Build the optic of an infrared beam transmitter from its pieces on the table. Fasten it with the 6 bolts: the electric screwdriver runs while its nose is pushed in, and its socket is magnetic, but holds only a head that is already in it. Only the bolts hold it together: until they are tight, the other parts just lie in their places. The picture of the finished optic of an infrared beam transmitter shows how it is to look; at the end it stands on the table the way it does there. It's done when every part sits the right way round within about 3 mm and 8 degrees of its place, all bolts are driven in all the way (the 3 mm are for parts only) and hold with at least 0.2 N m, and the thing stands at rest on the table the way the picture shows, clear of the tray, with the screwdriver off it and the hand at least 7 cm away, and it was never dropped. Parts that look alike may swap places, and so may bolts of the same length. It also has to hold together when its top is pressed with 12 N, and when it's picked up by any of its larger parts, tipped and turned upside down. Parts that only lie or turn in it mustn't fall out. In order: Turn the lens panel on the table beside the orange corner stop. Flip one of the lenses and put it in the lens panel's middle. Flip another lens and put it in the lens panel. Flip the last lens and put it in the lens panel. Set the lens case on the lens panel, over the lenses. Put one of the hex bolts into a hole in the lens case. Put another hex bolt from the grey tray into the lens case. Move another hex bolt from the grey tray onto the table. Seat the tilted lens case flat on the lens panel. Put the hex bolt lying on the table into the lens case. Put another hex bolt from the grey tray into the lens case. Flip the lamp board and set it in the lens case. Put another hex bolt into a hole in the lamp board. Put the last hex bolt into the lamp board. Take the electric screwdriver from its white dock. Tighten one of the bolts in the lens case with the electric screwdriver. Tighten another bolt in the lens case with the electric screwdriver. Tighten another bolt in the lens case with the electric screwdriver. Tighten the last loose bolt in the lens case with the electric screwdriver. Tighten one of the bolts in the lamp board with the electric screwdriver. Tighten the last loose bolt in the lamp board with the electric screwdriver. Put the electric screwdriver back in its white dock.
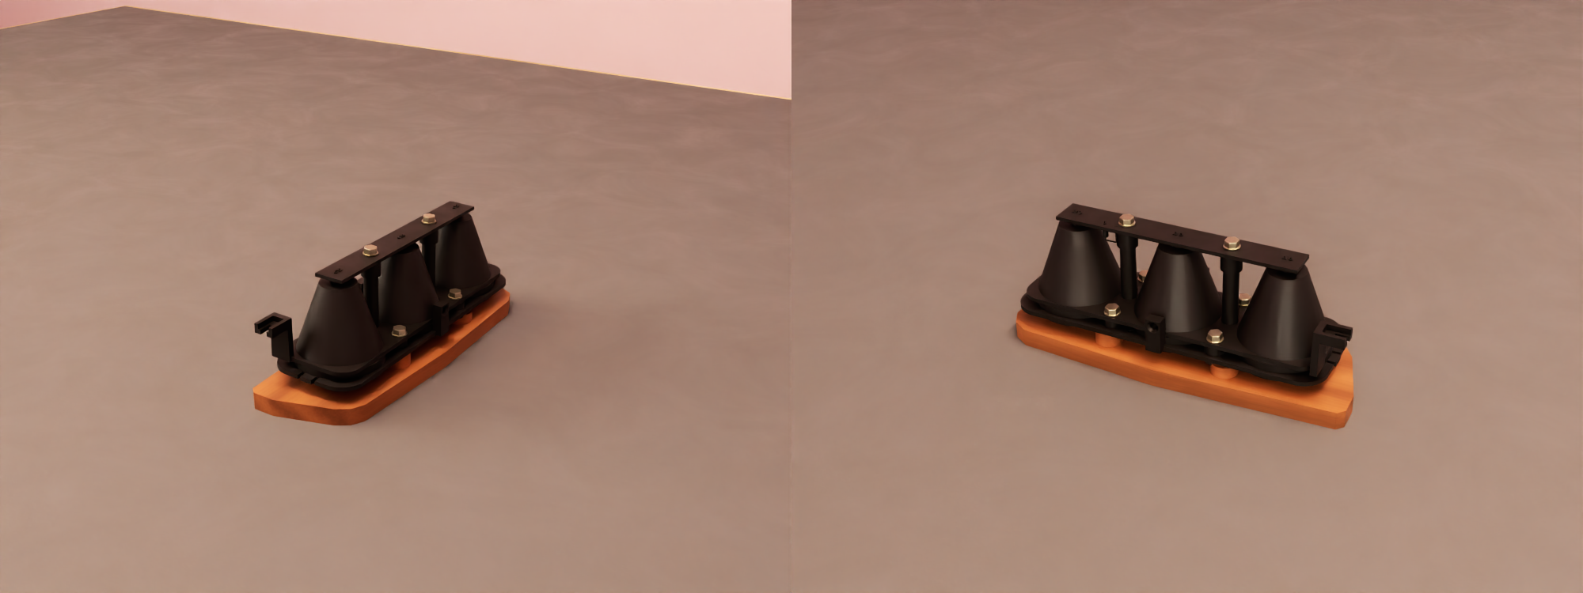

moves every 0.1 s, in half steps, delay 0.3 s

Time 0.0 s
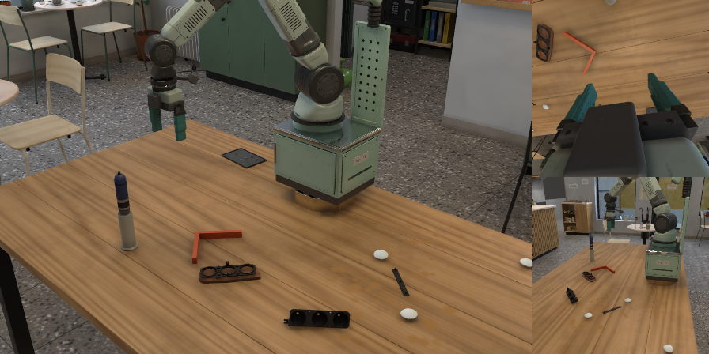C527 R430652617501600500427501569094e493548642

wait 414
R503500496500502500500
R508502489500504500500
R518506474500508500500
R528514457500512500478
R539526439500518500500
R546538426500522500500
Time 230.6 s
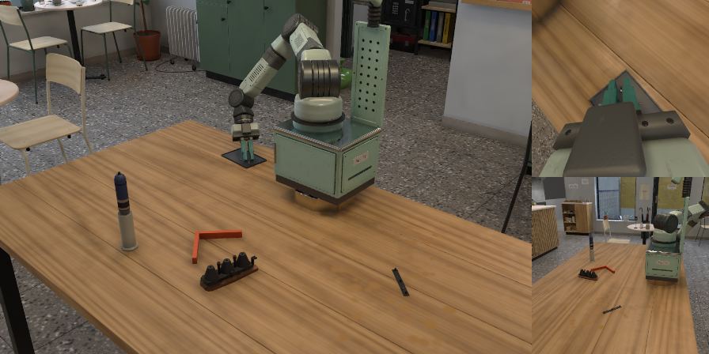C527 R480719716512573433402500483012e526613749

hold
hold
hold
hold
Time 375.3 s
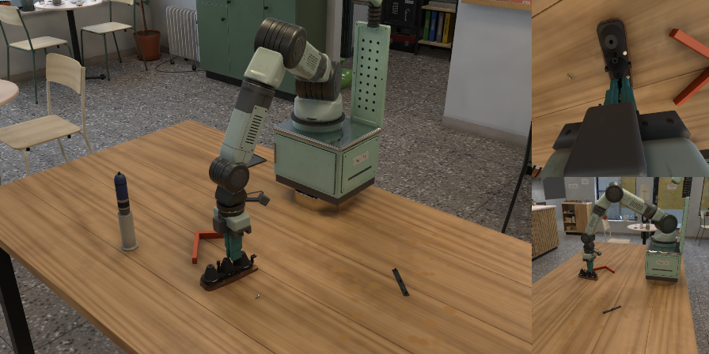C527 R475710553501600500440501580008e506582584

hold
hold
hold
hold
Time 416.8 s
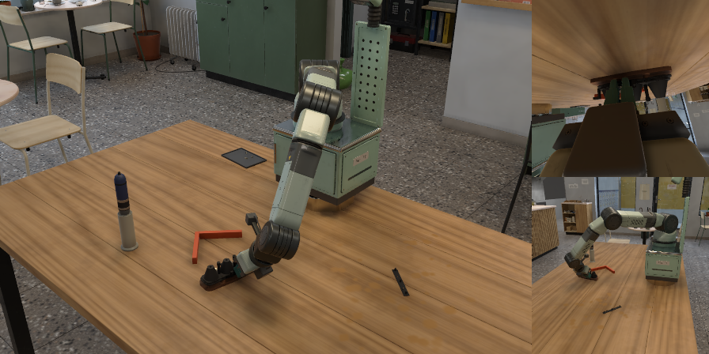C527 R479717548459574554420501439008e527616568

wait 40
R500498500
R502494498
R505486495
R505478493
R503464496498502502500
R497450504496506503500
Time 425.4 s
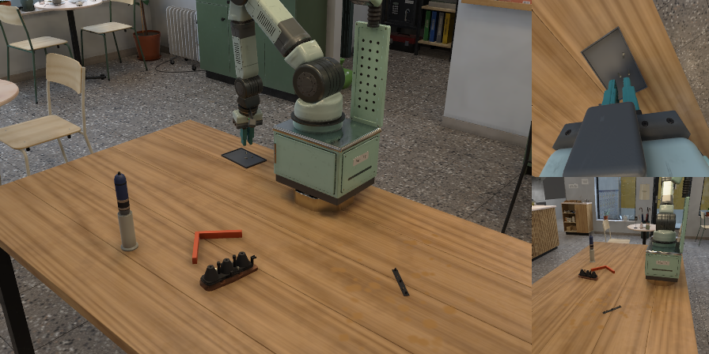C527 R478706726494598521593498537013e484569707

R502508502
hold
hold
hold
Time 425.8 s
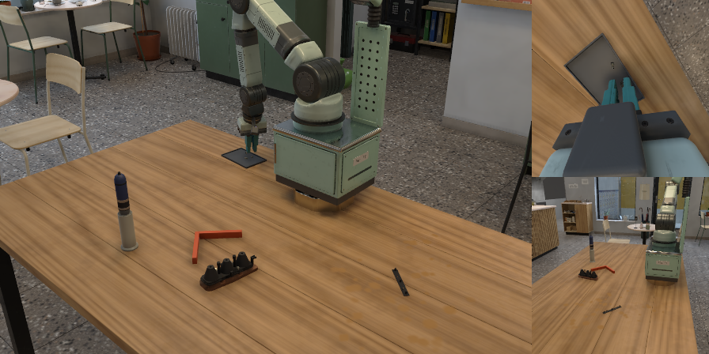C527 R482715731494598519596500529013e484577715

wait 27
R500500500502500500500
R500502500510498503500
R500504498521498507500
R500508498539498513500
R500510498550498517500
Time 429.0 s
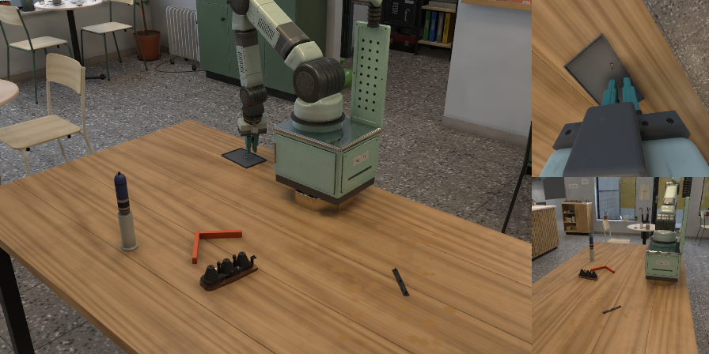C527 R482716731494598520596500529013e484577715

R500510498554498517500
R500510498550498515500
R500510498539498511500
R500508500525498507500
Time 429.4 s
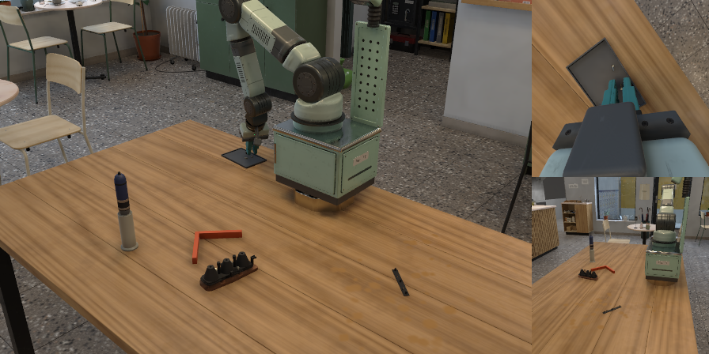C527 R482717731486589543595500531013e474585713

R500506502
R500504500504500503487
hold
hold
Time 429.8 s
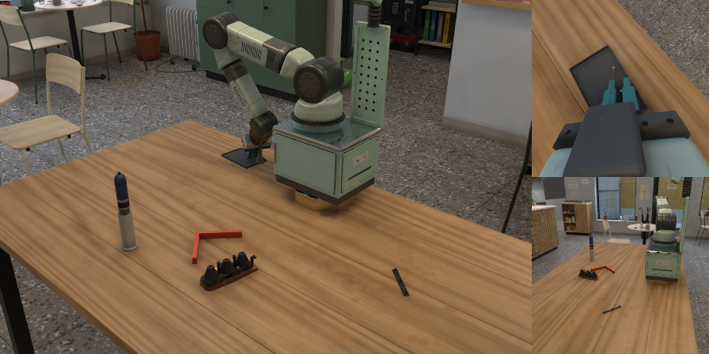C527 R482719731479573565595499532013e462603709

hold
hold
hold
hold
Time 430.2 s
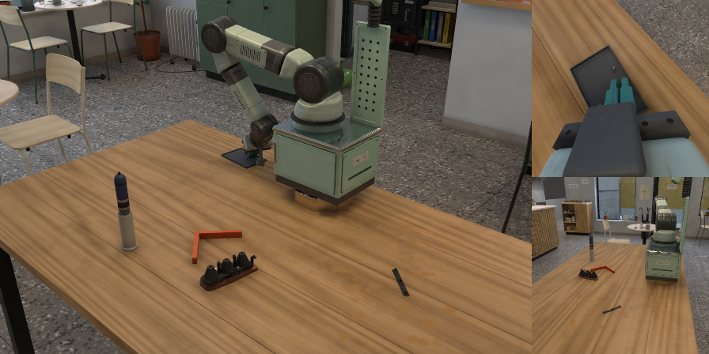C527 R482719731478572566595500532006e462605709

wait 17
R500500500
R500498500
R495488495498498498500
R485476490497496496500e506460487
R473466478495492491500
R456458464494486485500
R440456450491478479500
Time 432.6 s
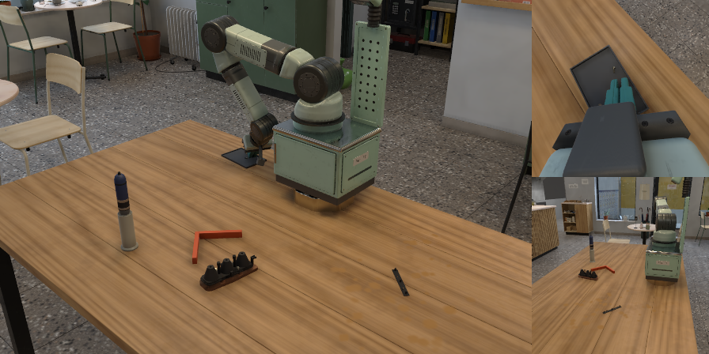C527 R482718731478572566595499533006e462603708

R432460438489474476500
R423464429487468474500e509414402
R420470423488466472500
R420474421488464472500
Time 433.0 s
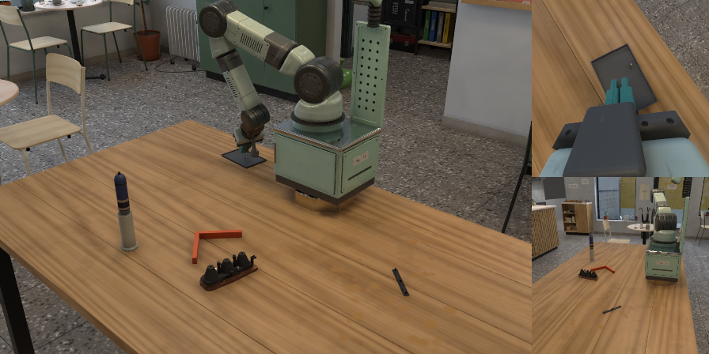C527 R474710724479577560591492542006e462588697

R424478419489462474500
R425480415489460476500e510468396
R429482414491460477500
R431482412491458477500
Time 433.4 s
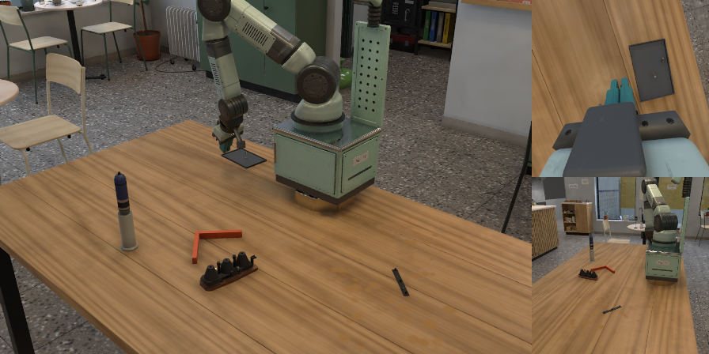C527 R458704709482585549576481563006e464572676

R436486409491456477500
R438486403493452479500
R443486397494450481500
R451488397496450481500
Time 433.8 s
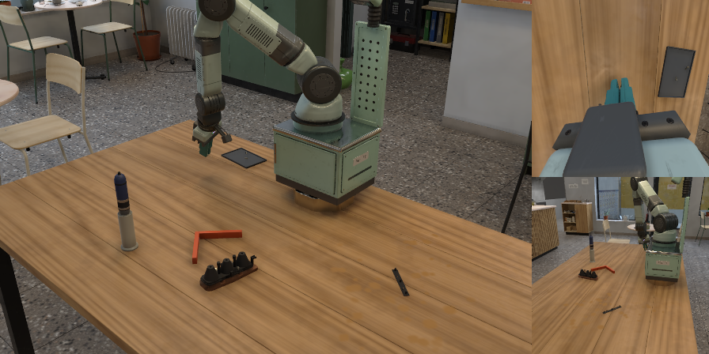C527 R442700691484591537550475583006e466568651

R458490395496450481500
R462490394498448482500
R468490393500446484500
R475492390500446486500
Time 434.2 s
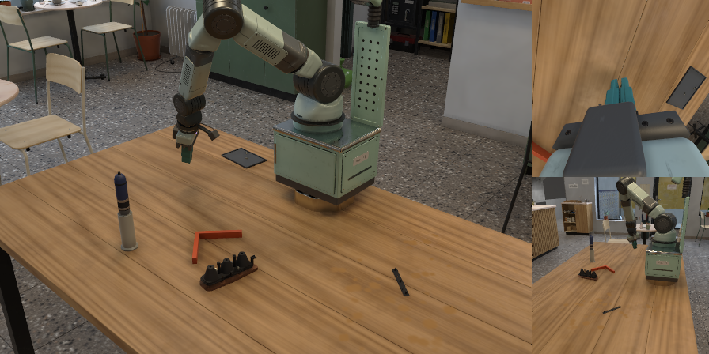C527 R430697670486595528515474596006e471573623

R481492386502446486500e533510450
R489494388504446488500
R495494384508442489500
R505496388510444489500
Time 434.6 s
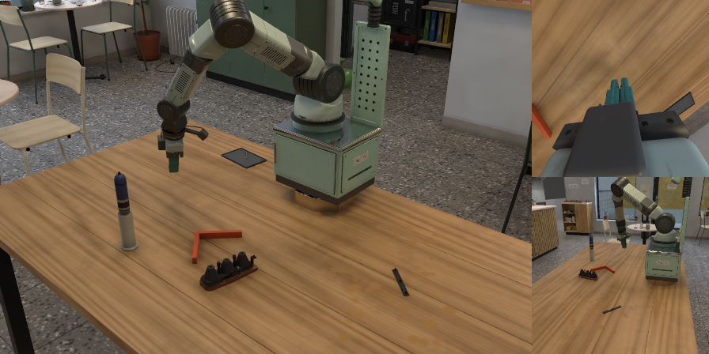C527 R424695651488597523480475595006e477575611

R511498386511446491500
R519498386513446492500
R525498388515448492500e558522443
R533500387517448492500
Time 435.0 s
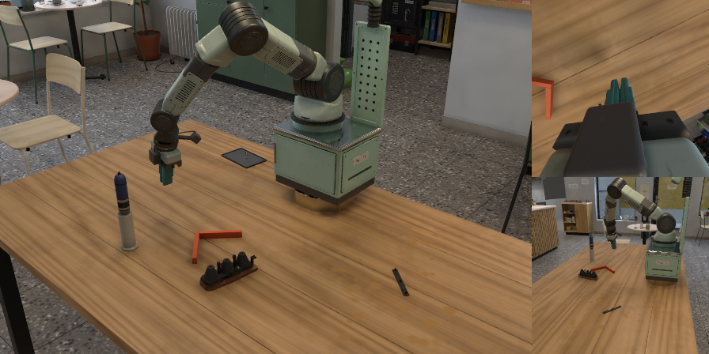C527 R423694625488597523439475575006e485578600

R538500394519450494500
R544500397521450495500
R550502398523452493500
R554504402525456493500e571540455
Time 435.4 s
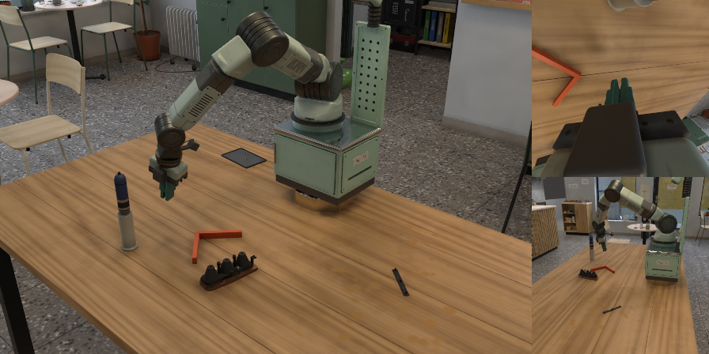C527 R427693604485595527416473548006e497582589

R560506401527456496500
R561508405529458496500
R567510404531458494500
R567512410531462494500
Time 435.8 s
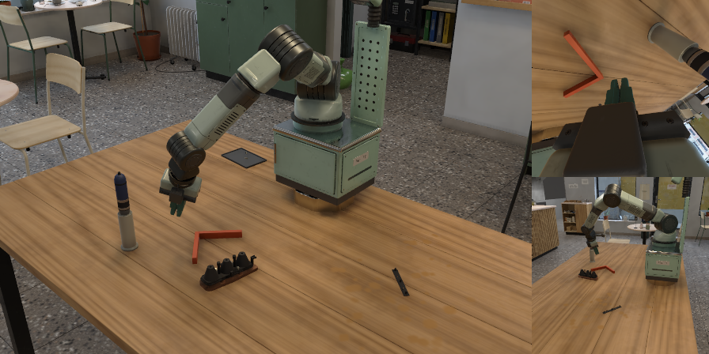C527 R438694580477590536404473507006e511588579

R573512409533464494500
R570514417533466496500e546576476
R572518417533468496500
R566522426533472496500
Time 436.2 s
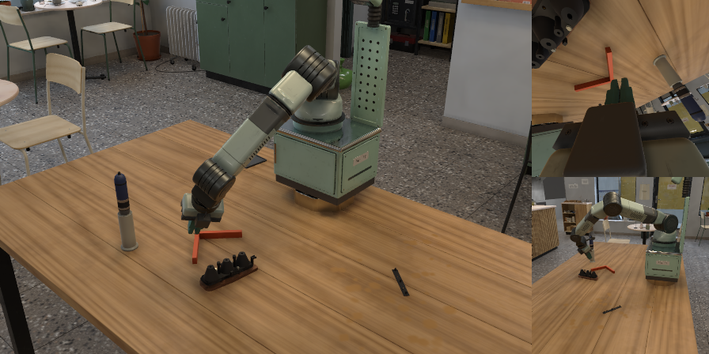C527 R451695560468582547406479473006e523599572

R561526438529478496500
R544532458523484497500
R526538475516488498500
R507544493510492499500
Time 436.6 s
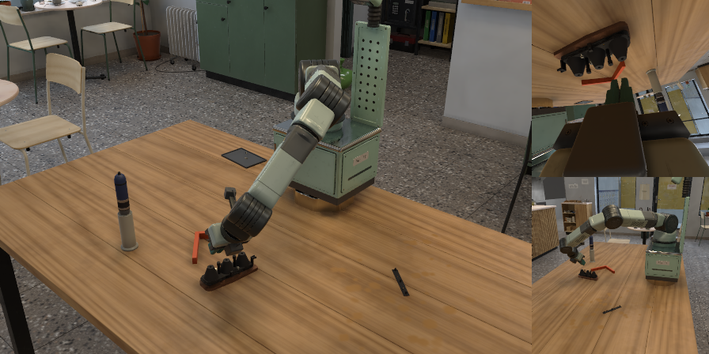C527 R464698545460573556413489451006e531616568

R495546507
R488544515
R488536517
R490526513
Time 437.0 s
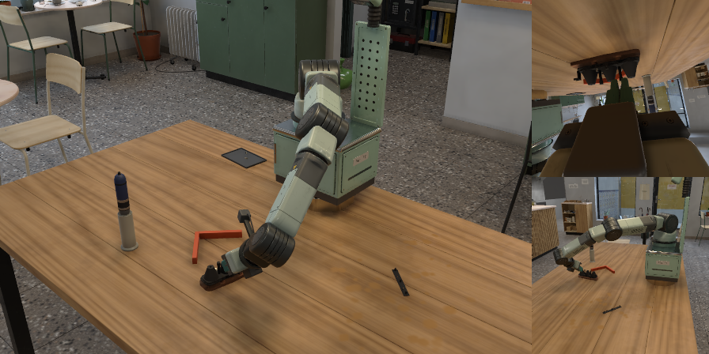C527 R472706537454564562420500440006e530631567

R493516509
R495508505
R498504502
hold
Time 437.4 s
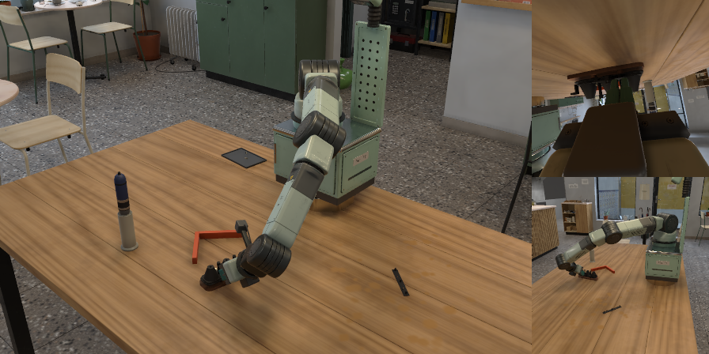C527 R470713540454564562420500440006e528635568

hold
hold
hold
hold
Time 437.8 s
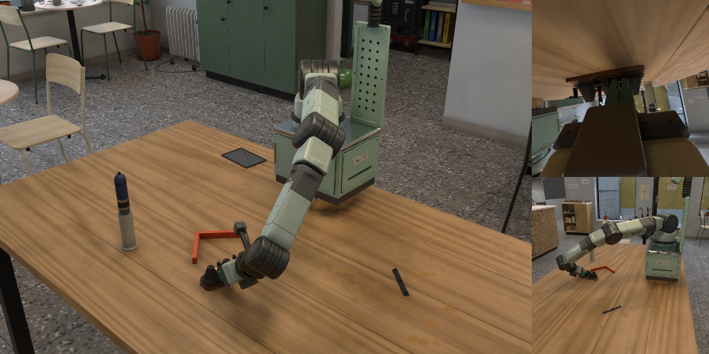C527 R470715541454564561420500440006e528635568

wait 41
R500502500
R500504500
R500506502
R500508502
R500508502
R502508502
hold
R500504500
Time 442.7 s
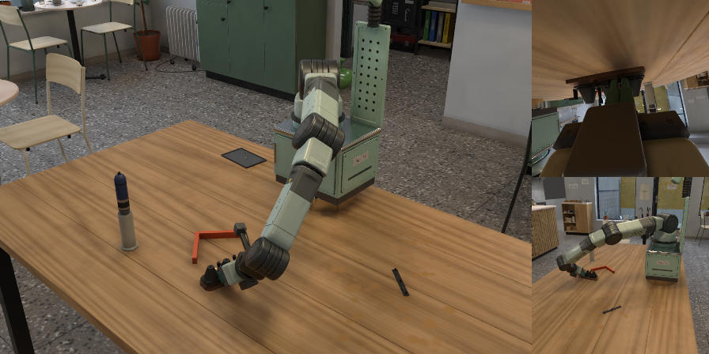C527 R469716541454564561420500440006e528636568

hold
hold
R500500500
hold
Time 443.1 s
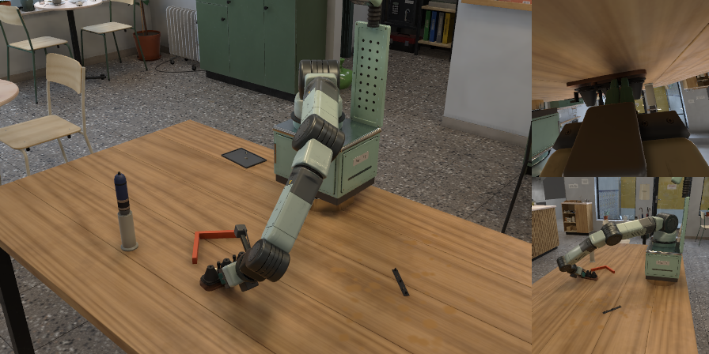C527 R470717541454564561420500440006e528637568

hold
hold
hold
hold
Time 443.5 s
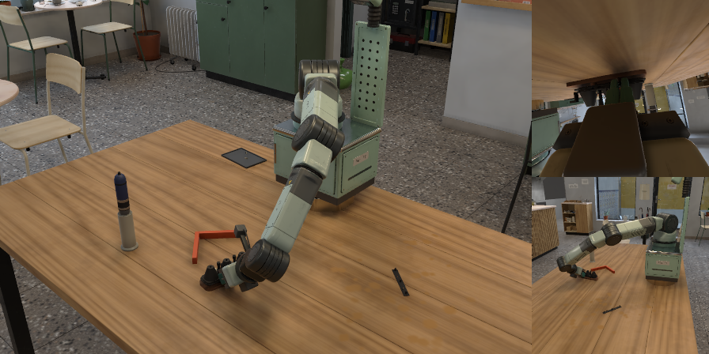C527 R470717541454564561420500440006e528637568

hold
hold
hold
R500502498
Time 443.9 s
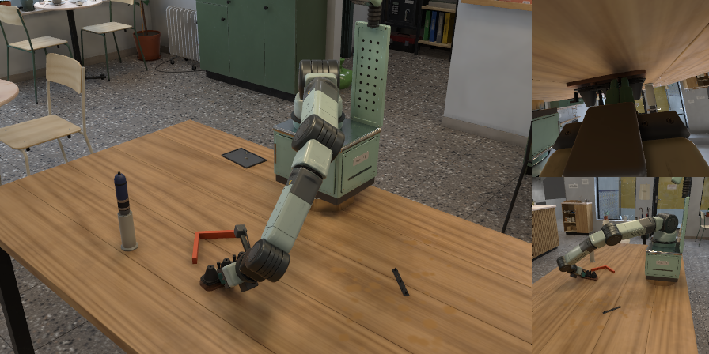C527 R470717541454564561420500440006e528637568

hold
hold
R502500498
hold
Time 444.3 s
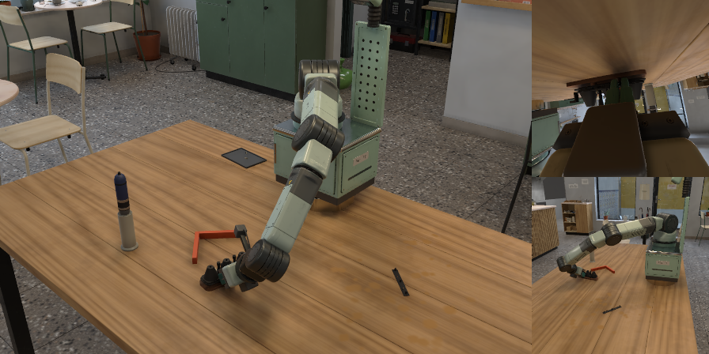C527 R470717541454564561420500440006e528637568

R502500498500500498500
R500500498498500498500
R500500498493500493500
R500500500487500490500
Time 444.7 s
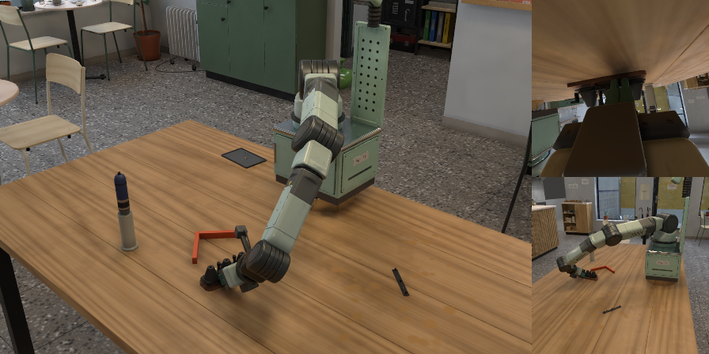C527 R470717541454564561420500440006e528638568

R500498500485500490500
R500498500487500490500
hold
R500500500496500497500
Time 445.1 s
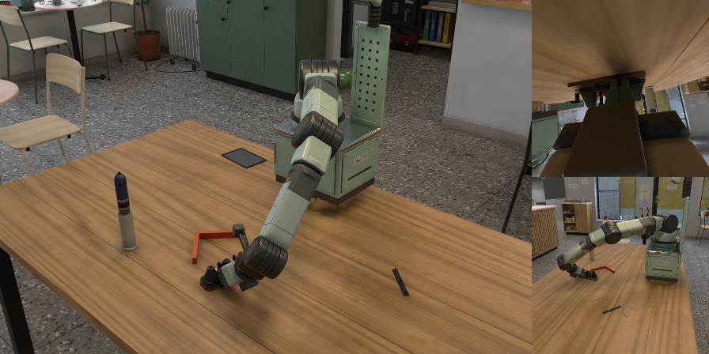C527 R470717541456568559420500440006e528634568

hold
hold
hold
hold
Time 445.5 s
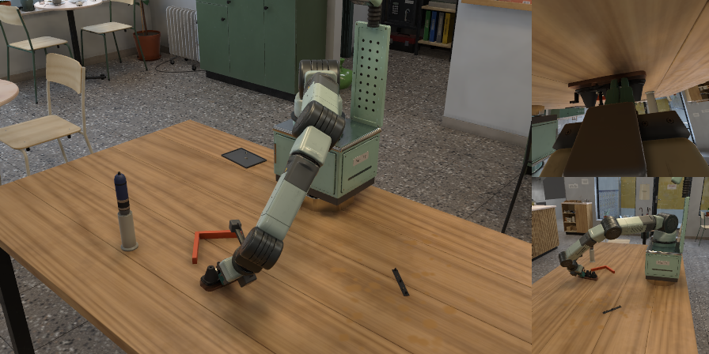C527 R470717541460574554420500440006e528628567

hold
hold
R500500500500500500514
R500500500500500500503
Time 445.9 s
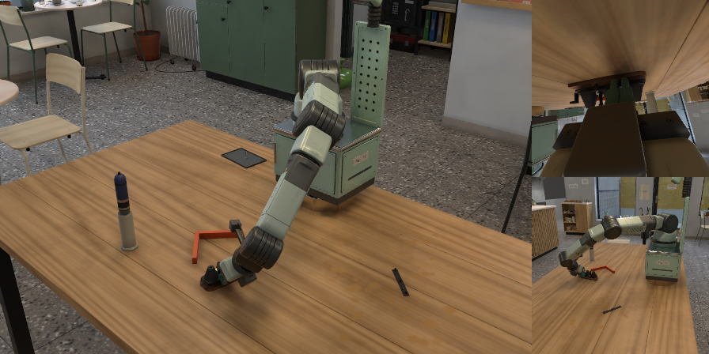C527 R470717541459574554420500440006e528628567

hold
hold
hold
hold
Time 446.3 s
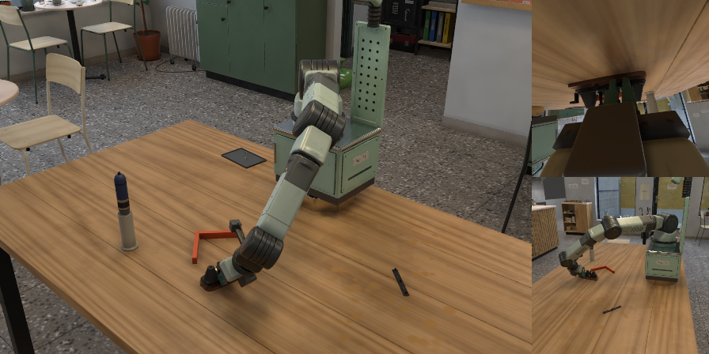C527 R470717541459574554420500440010e528628567

hold
hold
hold
hold
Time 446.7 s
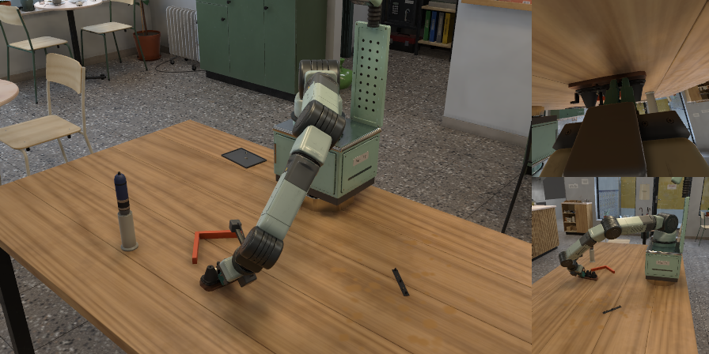C527 R470717541459574554420500440008e528628567

hold
hold
hold
hold
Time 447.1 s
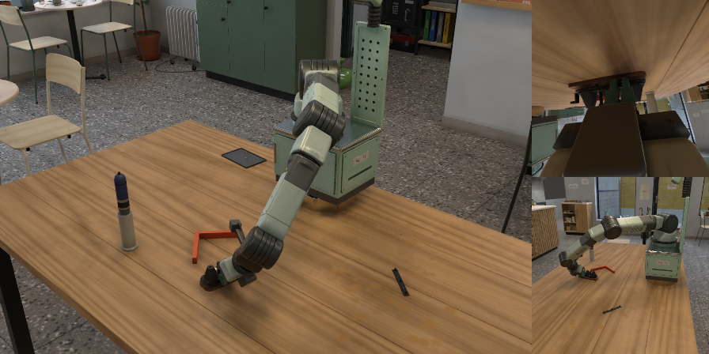C527 R470717541459574554420500440008e528628567

hold
hold
hold
hold
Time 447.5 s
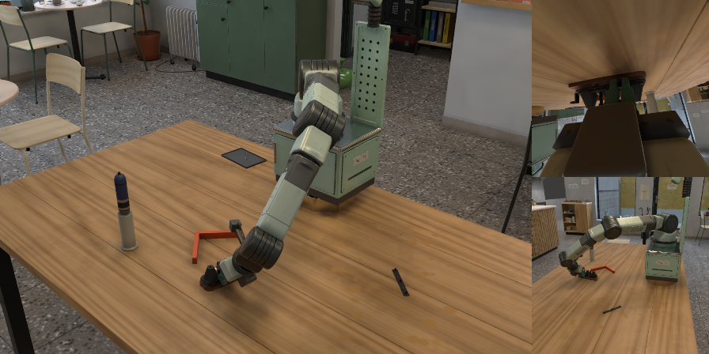C527 R470717541459574554420500440008e528628567

hold
hold
hold
hold
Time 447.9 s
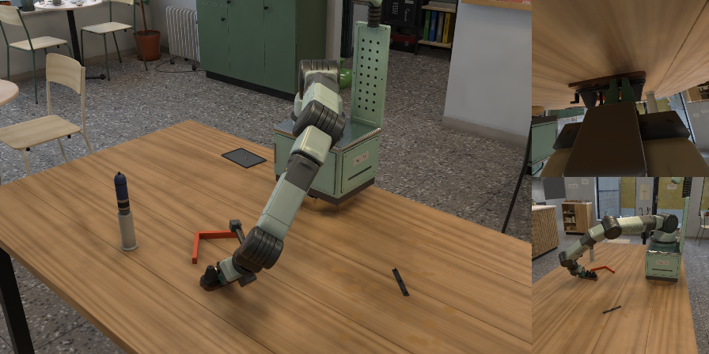C527 R470717541459574554420500440008e528628567

hold
hold
hold
hold
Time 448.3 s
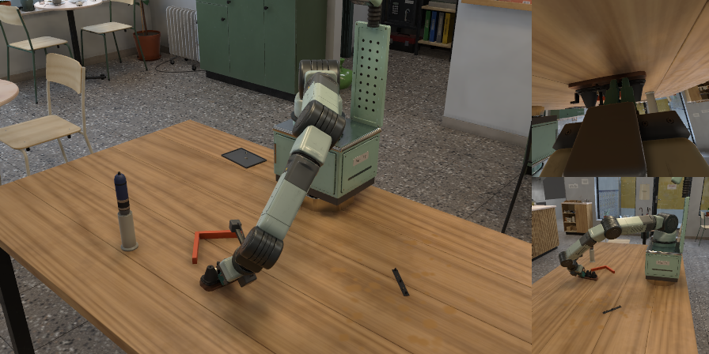C527 R470717541459574554420500440008e528628567

hold
hold
hold
hold
